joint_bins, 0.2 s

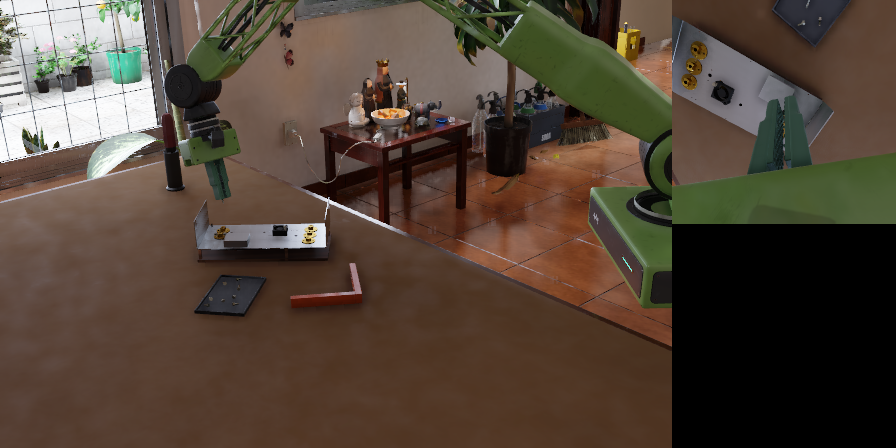R joints 12 51 83 12 61 28, 916 -144 130, -21 23 -95, 75 67 0, 5. Torso joints 632. Base. Camera 608 1386 725, 5 -92 -39, -100 -4 -4

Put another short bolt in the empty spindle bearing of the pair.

129 127 135 117 100 146 0 128 128 128 128
